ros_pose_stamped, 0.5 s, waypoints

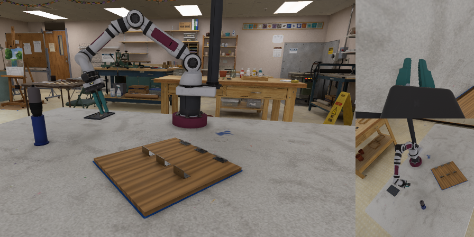R 149 -370 75, 3 35 -94, -21 92 34, 12. Camera 1015 151 295, -95 -20 -26, -21 98 2
pose: {position: {x: 0.1490, y: -0.3698, z: 0.0755}, orientation: {x: -0.099, y: 0.979, z: 0.176, w: 0.034}}
gripper: {position: 0.0115}

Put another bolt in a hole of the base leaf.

pose: {position: {x: 0.0734, y: -0.4471, z: 0.0555}, orientation: {x: 0.192, y: 0.980, z: 0.053, w: -0.007}}
